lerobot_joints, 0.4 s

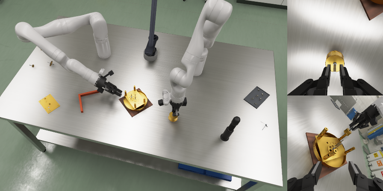R joints -49 81 -62 127 -2 6 152, 408 -102 77, 8 89 -45, 72 25 64, 60. L joints 0 33 -16 111 14 38 49, 462 250 87, 1 0 -100, -96 -28 -1, 21. Camera 1139 258 1235, -54 -15 -83, -25 97 -1
{"right_j1.pos": -49.4, "right_j2.pos": 81.1, "right_j3.pos": -61.6, "right_j4.pos": 127.1, "right_j5.pos": -2.1, "right_j6.pos": 6.1, "right_j7.pos": 151.7, "right_grip.pos": 70, "left_j1.pos": -0.2, "left_j2.pos": 32.6, "left_j3.pos": -16.1, "left_j4.pos": 111.0, "left_j5.pos": 14.3, "left_j6.pos": 38.1, "left_j7.pos": 49.2, "left_grip.pos": 24}

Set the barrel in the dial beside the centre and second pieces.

{"right_j1.pos": -49.4, "right_j2.pos": 81.1, "right_j3.pos": -61.6, "right_j4.pos": 127.1, "right_j5.pos": -2.1, "right_j6.pos": 6.1, "right_j7.pos": 151.7, "right_grip.pos": 70, "left_j1.pos": 0.2, "left_j2.pos": 32.6, "left_j3.pos": -15.8, "left_j4.pos": 111.3, "left_j5.pos": 14.5, "left_j6.pos": 37.6, "left_j7.pos": 48.7, "left_grip.pos": 0}
